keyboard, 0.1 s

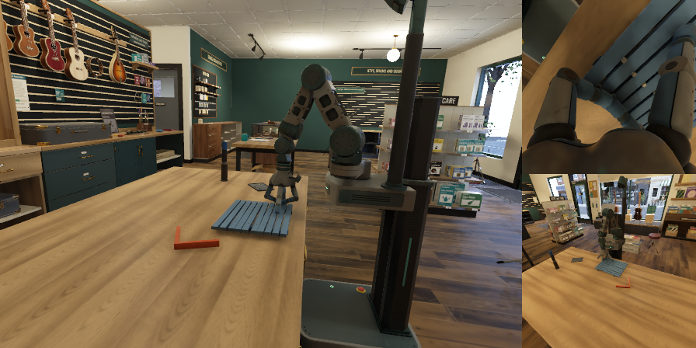R 97 383 1113, -2 99 -12, -98 0 18, 0, tips 0 -6 127, 119 0 143, 0 7 127, -120 0 142. Base. Camera 398, 1 21 98, 100 -4 0

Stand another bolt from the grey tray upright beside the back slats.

> thumb 0 -2 0 middle 0 3 1
